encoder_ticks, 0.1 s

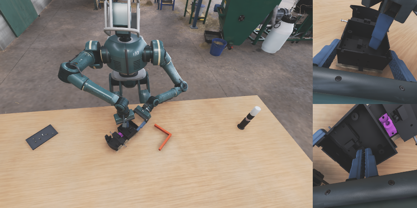R joints 107 13 -121 88 -71 64 50, 472 -34 48, 1 2 -100, 27 -96 -2, 5. L joints 26 38 -53 117 -154 30 18, 466 7 46, 61 -72 -31, -76 -65 0, 93. Torso joints 281. Base. Camera 1002 26 863, -64 15 -75, 15 99 6
3265,2199,676,3053,1244,2776,2621,5,2347,2475,1443,3383,294,2386,2257,93,281,0,0,2048

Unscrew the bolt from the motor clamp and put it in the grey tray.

3252,2197,657,3045,1229,2776,2617,0,2358,2479,1434,3378,311,2376,2251,84,281,0,0,2048
